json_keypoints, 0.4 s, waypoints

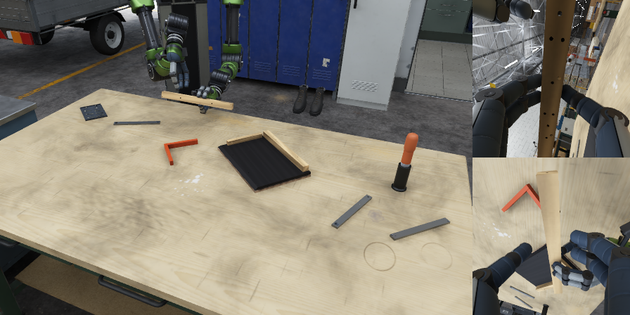R 603 -139 220, 31 4 -95, -83 49 -25, 46, tips 0 -32 146, 12 31 147, -12 31 146. L 647 -70 166, 82 -49 29, 22 -21 -95, 17, tips 0 18 145, 12 -17 146, -12 -17 147. Base. Camera 2001 -327 764, -81 24 -53, 28 96 0
{"right": {"points": [565.1, -144.0, 334.4, 630.1, -155.1, 228.8, 575.0, -122.8, 212.1], "thumb": [0.0, -32.2, 145.7], "index": [11.5, 31.0, 146.7], "middle": [-11.5, 30.9, 146.4]}, "left": {"points": [548.6, -11.1, 130.4, 651.3, -73.6, 147.7, 643.2, -65.8, 183.3], "thumb": [0.0, 17.7, 145.1], "index": [11.5, -16.8, 146.3], "middle": [-11.5, -16.6, 146.7]}, "base": [0.0, 0.0, 0.000]}

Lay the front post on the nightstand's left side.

{"right": {"points": [561.6, -143.9, 345.9, 626.4, -155.1, 240.2, 571.2, -122.7, 223.6], "thumb": [0.0, -32.4, 145.7], "index": [11.5, 30.8, 146.7], "middle": [-11.5, 31.1, 146.4]}, "left": {"points": [548.6, -11.2, 130.6, 649.7, -72.1, 154.8, 644.8, -67.4, 176.5], "thumb": [0.0, 3.6, 140.0], "index": [11.5, -6.0, 142.5], "middle": [-11.5, -2.8, 141.8]}}
